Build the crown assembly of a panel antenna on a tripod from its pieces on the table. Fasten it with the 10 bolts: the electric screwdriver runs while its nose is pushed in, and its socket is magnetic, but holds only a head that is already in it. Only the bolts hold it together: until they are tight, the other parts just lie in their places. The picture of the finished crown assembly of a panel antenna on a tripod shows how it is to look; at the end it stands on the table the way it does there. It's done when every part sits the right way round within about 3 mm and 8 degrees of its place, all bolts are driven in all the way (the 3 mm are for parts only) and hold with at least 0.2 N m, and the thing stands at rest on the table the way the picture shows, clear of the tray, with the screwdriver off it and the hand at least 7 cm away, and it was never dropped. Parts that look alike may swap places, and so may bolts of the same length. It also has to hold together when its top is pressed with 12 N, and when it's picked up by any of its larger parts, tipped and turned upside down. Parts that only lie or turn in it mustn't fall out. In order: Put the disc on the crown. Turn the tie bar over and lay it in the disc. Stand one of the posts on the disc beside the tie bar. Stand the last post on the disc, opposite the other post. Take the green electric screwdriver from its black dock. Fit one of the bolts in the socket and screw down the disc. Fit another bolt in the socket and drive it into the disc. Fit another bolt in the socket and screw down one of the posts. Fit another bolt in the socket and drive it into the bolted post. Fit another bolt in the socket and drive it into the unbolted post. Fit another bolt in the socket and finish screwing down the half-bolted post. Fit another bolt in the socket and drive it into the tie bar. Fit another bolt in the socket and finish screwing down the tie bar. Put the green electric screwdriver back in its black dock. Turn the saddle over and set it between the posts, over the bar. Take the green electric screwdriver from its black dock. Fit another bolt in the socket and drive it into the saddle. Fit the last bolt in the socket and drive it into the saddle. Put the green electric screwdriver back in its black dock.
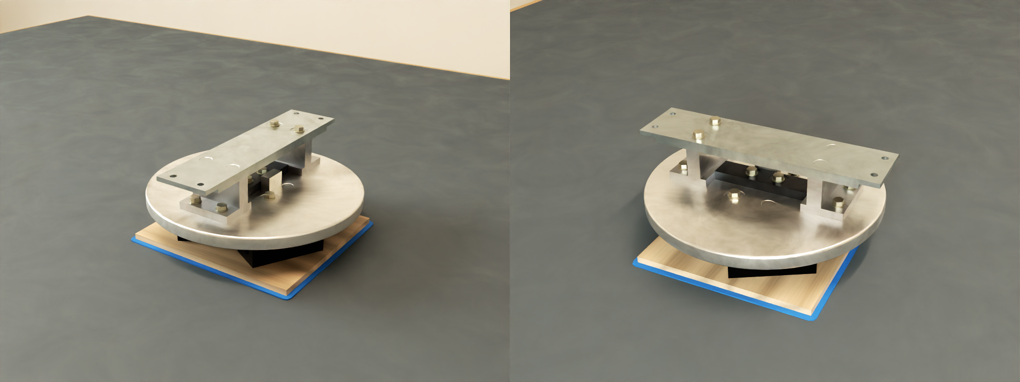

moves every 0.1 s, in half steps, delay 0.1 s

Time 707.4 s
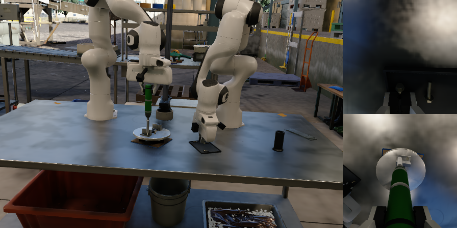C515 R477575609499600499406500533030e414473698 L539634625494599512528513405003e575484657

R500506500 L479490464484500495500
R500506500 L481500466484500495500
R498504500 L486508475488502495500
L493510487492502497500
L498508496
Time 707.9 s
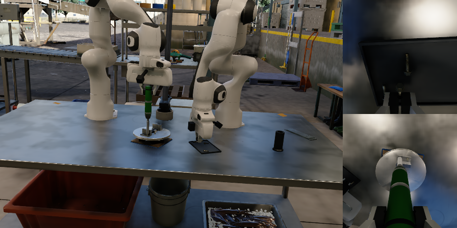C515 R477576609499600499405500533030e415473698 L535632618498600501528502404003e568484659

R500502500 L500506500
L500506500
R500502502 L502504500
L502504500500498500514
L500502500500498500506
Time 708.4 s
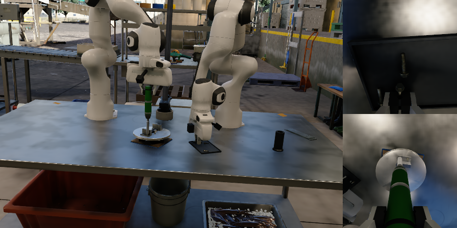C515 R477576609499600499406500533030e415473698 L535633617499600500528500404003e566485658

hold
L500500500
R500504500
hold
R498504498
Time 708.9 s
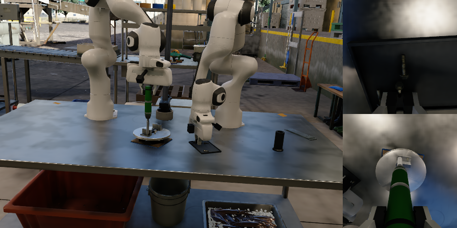C515 R477576610499600499406500533030e415473698 L535634617499600500528500404007e566485657

L500500500500500498500
L500498502502500496500
R500504500 L500498502501500494500
L500500500501500494500
L500502500502500496500
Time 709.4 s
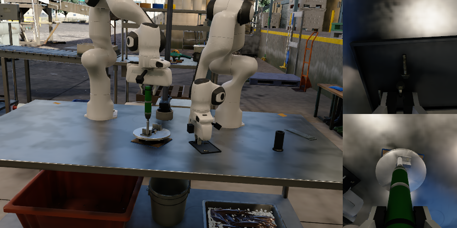C515 R477576609500600499406500533030e415473698 L535634617501600500528500404007e565485658

L500502500
L500502500
L498502500
L498504500
R500506500
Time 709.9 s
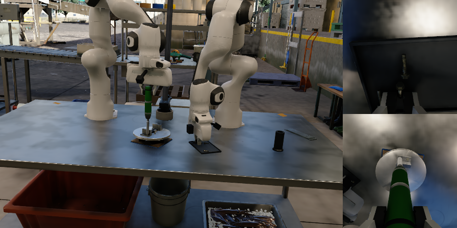C515 R477576609499600499406500533030e415473698 L535634617503600501528500404007e564485658

hold
L500502502
hold
R498506502
L502502500
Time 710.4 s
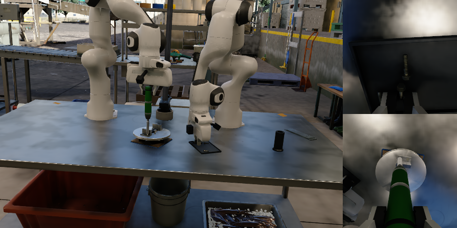C515 R477576609499600499406500533030e416473697 L535635617503600501528500404007e564486658

R500506500 L502502500500500500493
R500506500
hold
hold
R498506500 L500502500
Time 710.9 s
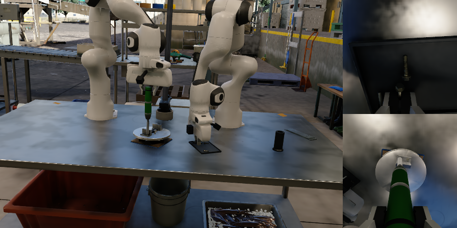C515 R477577609499600499406500533030e415473697 L535635618503600501528500404002e564486658

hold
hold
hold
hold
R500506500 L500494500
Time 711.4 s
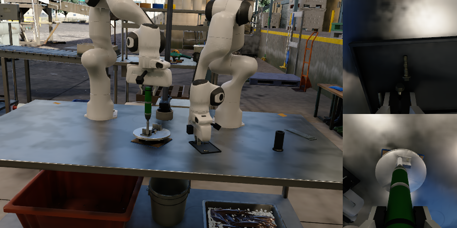C515 R477577609500600499406500533030e415473697 L535635618503600501528500404002e564486658

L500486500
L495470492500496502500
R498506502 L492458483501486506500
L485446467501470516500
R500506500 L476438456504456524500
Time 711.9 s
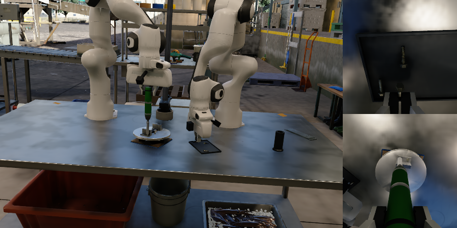C515 R477577610500600499406500533030e416473697 L534629616501600501533501405003e567483662

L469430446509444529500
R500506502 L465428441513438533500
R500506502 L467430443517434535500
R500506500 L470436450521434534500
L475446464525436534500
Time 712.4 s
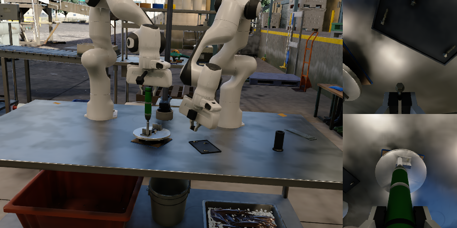C515 R477578610499600498406500533030e416473697 L526612603474596503572522434003e576478668

L478458476529440534500
R498506500 L479468490533442533500
L482478502537442533500
L483486512541444533500
R500506500 L486492519547448534500
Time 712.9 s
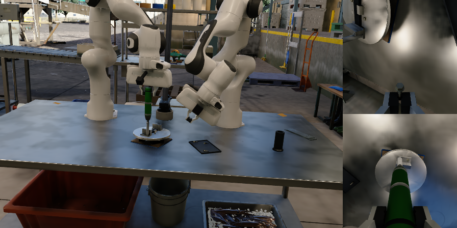C515 R477578610499600499405500533030e416473697 L520601598443582504582557492003e578477671

L488496525549452534500
R500506500 L490498527553456534500
L488496527555458531500
R498506500 L488496527559462531500e526508480
R498506500 L488496527561466533500
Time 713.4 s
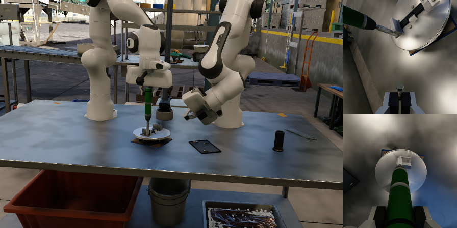C515 R477578609499600499406500533030e416473697 L517599604419559506552566554003e581477669

L490496527563470535500
L490496529565474533500
L490496529565478533500
L492496525561484529500
L494496521554490525500
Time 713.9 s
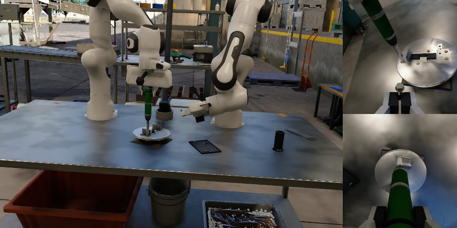C515 R477578610500600499405500532030e416473697 L513597611404529507516531594003e589481662

R500506500 L493498517540494519500
L495498512525496514500
L497500506513498507500
R500508500 L498500502506500503500
hold
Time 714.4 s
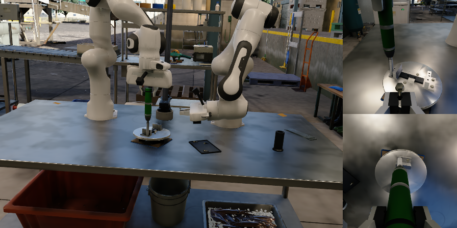C515 R477578609499600499405500533030e416473697 L512597614401511507507501600003e594485656

hold
hold
R500508500
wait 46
R498506500
R498496500
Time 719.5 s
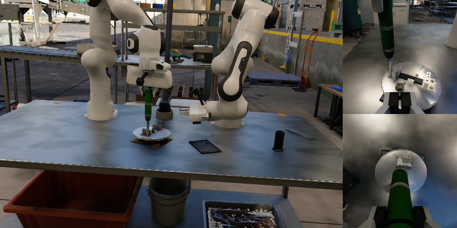C515 R477579609499600499406499533030e417473697 L512597614401511507507500600003e595485656

R500484502
R504472502
R512458501
R526442502
R543434504
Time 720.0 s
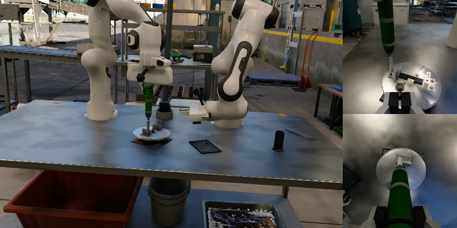C515 R478573610499600499406499533030e414473698 L512597614401511507507500600003e595485656

R557428505
R563428505
R567428508
R571430512
R573434512
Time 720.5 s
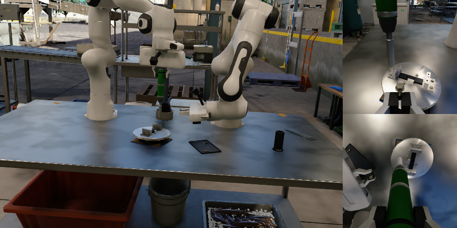C515 R492555611499600499406499533030e416473699 L512597614401511507507500600003e595485656

R573440510
R569456508
R559476507
R534500503
R512514501
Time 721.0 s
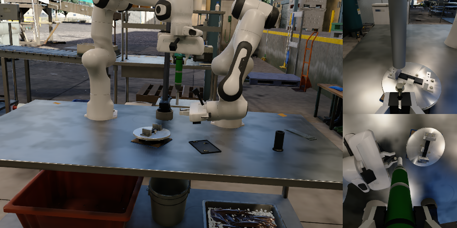C515 R510543614499600499406499533030e425475698 L512597614401511507507500600003e595485656

R500514498
R500506498
hold
hold
hold
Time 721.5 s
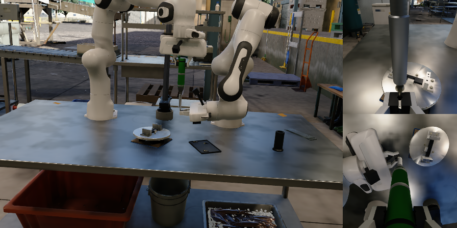C515 R512545614499600499405500533030e427476697 L512597614401511507507500600003e595485656

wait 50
R500500502
R502504502e505500506
R502506502
R502506500
R502504498
R502506500
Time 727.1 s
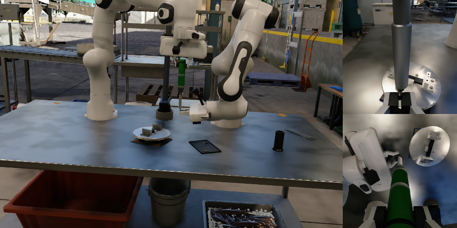C515 R512546614499600499405500533030e428476698 L512597614401511507507500600003e595485656

R500510500
R498514500
R498516500
R498514500
R500512500
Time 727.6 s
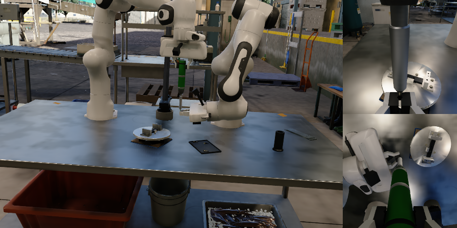C515 R512548614499600499405500533030e428476698 L512597614401511507507500600003e595486656

R500512500
R498514500
R498514498
R498512498
R500512500
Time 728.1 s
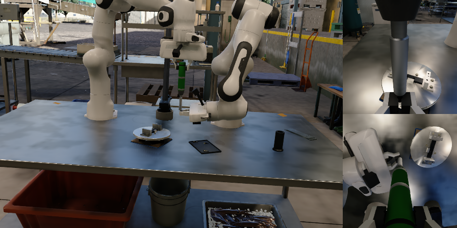C515 R512549614500600499405500533030e428476698 L512597614401511507507500600003e595486656

hold
hold
R500506500
R500500500
R500498500
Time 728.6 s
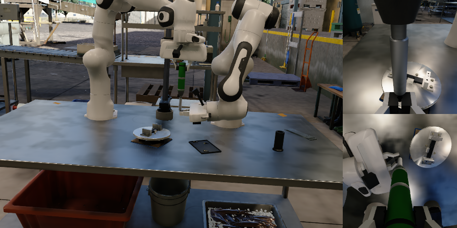C515 R512549613499600499405499533030e429476698 L512597614401511508508500600003e595486656

hold
hold
hold
hold
hold
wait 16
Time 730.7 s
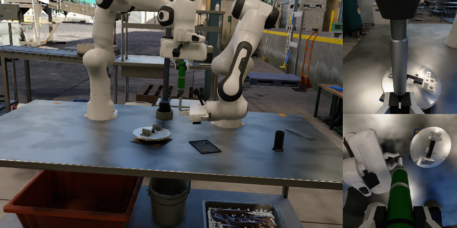C515 R512549613499600499406499533030e428476698 L512597614401511507507500600002e595485656

hold
hold
hold
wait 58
L500498500500500500514
L500498500500500500509
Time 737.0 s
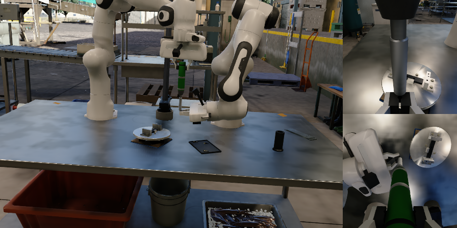C515 R512549613499600499406499533030e428476698 L512597614401511507507500600002e595486656

hold
hold
hold
hold
R494498503 L506500499
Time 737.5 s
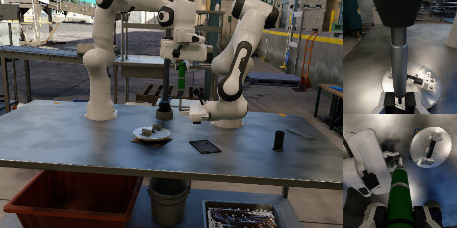C515 R512549613499600499405500533030e429476698 L512597614401511507507500600011e595485656

R480498504 L514500499
R461500509 L524498494
R443504515 L533494491
R434516526 L538492477499500494500
R427528534 L544494452499500488500
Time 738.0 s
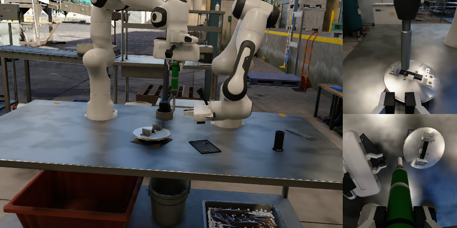C515 R503550616499600499405500533030e422474699 L517596613401511507507500600011e596485657

R423540541 L540494428496500482500
R423546541 L534498411496500476500
R435550536500500502500e439496509 L526506409495502466505
R454552526 L525520416494502450500
R473548516 L525532440493502436500
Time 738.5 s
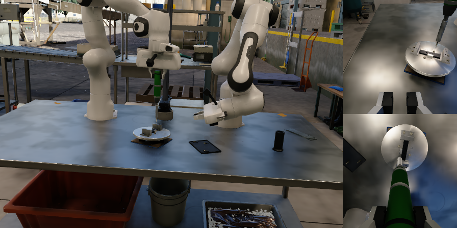C515 R485563626499600498405500533030e403471703 L527596593406534508508501600016e595484658

R486538505 L527542470492500428500
R496522500 L530552497489500425500
R500512498 L529556516489502423500
L530554523489504425500
L528554526492504428500
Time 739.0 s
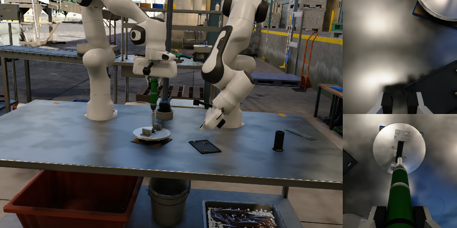C515 R482570627499600498405499533030e403471703 L535609588445584505511501599016e584481661

L524554526492504432504
L520556526493504440500
L516554523494504450500
L511548515495502470497
L505534510
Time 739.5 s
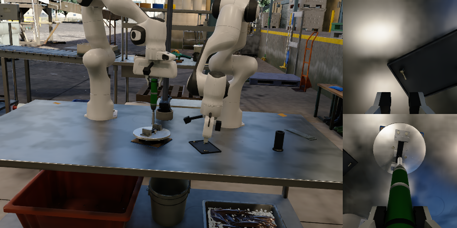C515 R482570627499600498406499533030e403471703 L541622594494600501515500599020e572483660

L503520506
L498508504500500498500
hold
hold
hold
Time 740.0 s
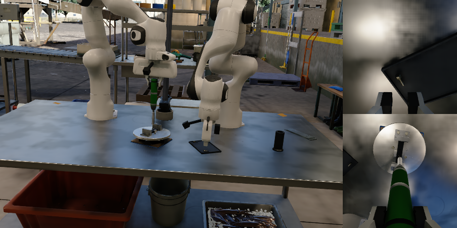C515 R482570627499600498406499533030e403471703 L541626595497600500515500599017e569485657

hold
hold
hold
hold
hold
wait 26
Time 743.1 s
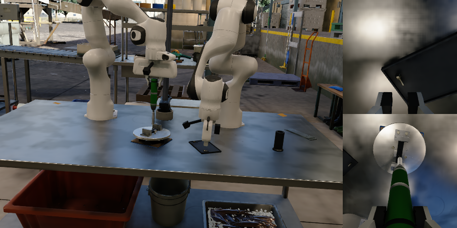C515 R482570627499600498406499533030e403471703 L541626595497600500515500599017e569485657

hold
hold
hold
hold
hold
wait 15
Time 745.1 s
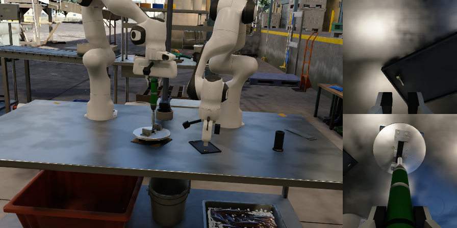C515 R482570627499600498406499533030e403471703 L541626595497600500515500599017e569485657

hold
hold
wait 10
R502502498 L502508500500498500500
R502506498 L504518500500494500500
R502508498 L504524502500492500500
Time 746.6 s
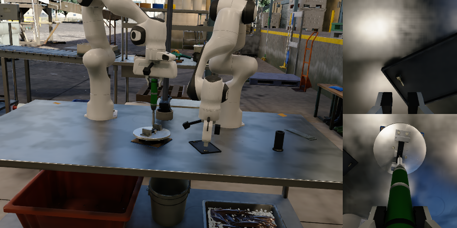C515 R482571627499600498406499533030e403471703 L541627595497600500513500599017e569485657

R500508500 L502522500500492500500
R500508502 L500516500
L500508500
R502502500 L500504500
R500504500
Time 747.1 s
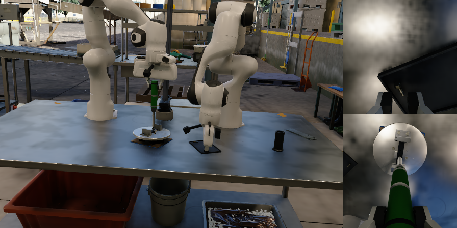C515 R482573627499600498406499533030e405471702 L542631595497600500509500600017e567488654

R500506500 L500504500
R500508500
R500508500
L500502500
hold
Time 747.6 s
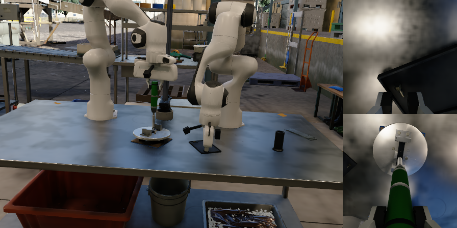C515 R483574627499600498406499533030e406471702 L542632595497600500509500600017e567488653

hold
L500502500
L500504500
L500506500
L500504500
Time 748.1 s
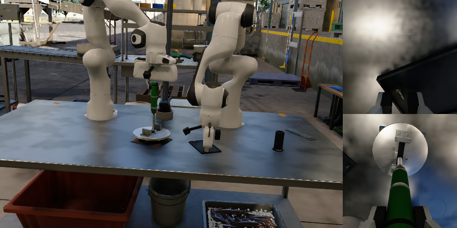C515 R482574627499600498406499533030e406471702 L542633595497600500509500600017e567489653

hold
L500502500
hold
L500502502
L500500502500500500483
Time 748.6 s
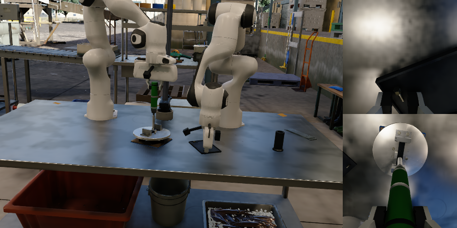C515 R482574627499600498406499533030e406471702 L542634595497600500509500600017e567489652

hold
hold
hold
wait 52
R500500500 L498492502
L495480506
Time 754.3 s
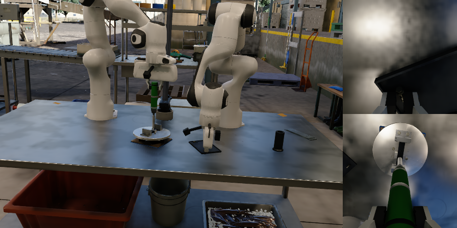C515 R482574627499600498406499533030e406471702 L542633595497600500509500600008e567489652

R500504500 L491482511
R500506500 L491500517e487496511
R498508500 L493510515
R498504500 L497510506
R500502500
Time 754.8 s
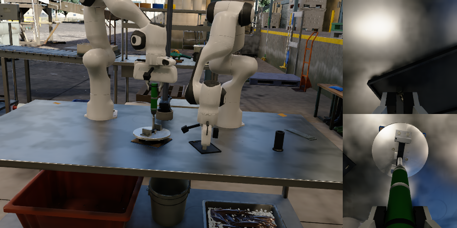C515 R482576627499600498405499533030e407471702 L540632598497600500509500600008e565487655

L498504502
R500502500
L500504500500500500515
L500504500500500500505
R500504498
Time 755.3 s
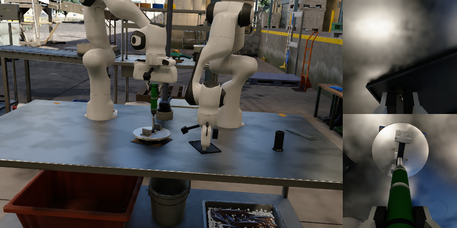C515 R482576626499600498406499533030e407471702 L540633598497600500509500600015e565488654

hold
hold
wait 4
R498504502 L502502500
L506502499
L508502499
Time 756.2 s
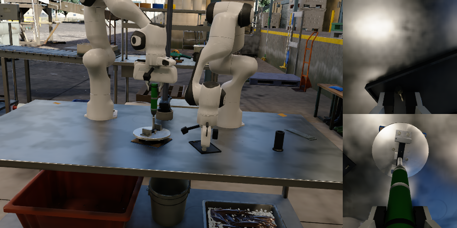C515 R482576626499600499406499533030e407471702 L540633598497600500509500600013e565488654

L510504499
L508504499
R500504500 L504504500500500500496
hold
hold
